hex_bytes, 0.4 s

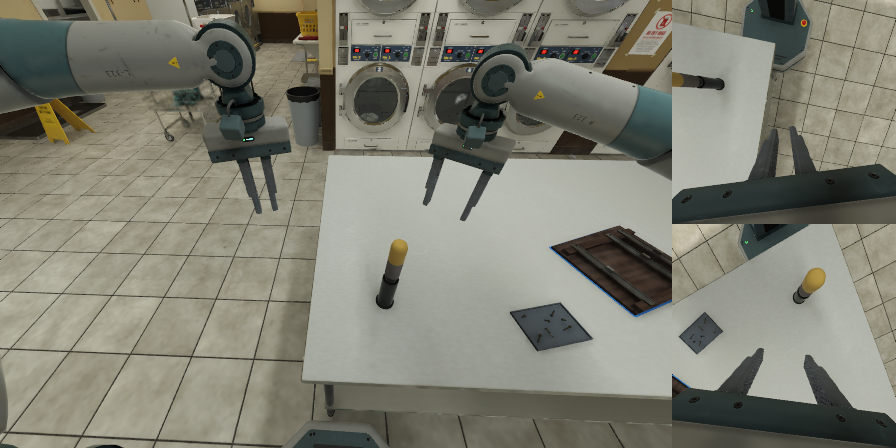R 247 355 423, 0 100 0, -79 0 61, 74. L -145 325 392, 0 100 0, -96 0 -29, 21. Base. Camera 608, 0 70 72, 100 0 0

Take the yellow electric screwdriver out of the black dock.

A4B84E679805814D536B67FF804801800800800D5F800800800
